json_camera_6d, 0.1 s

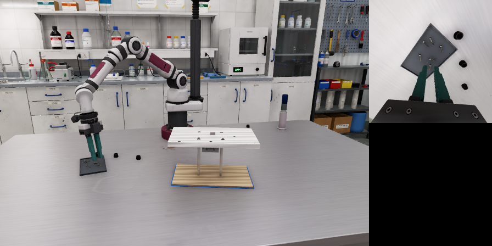R -342 130 1009, 13 97 21, 57 -24 78, 17. Camera 449, -1 -96 -28
{"arm": {"position": [-0.342, 0.130, 1.009], "rotation": [-0.809, -0.016, 0.588, 0.573, -0.244, 0.782], "gripper": 0.017}}

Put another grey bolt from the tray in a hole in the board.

{"arm": {"position": [-0.341, 0.134, 1.010], "rotation": [-0.809, -0.022, 0.587, 0.574, -0.239, 0.783], "gripper": 0.017}}
